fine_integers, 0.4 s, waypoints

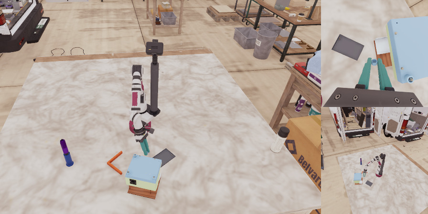R 281 281 165, 5 37 -93, 99 12 10, 18. Camera 1042 869 1292, -65 -43 -63, -57 82 3
28066,28071,16527,-18970,-21921,-4687,1785

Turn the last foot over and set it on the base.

27946,34052,22036,-18520,-17518,-8254,983
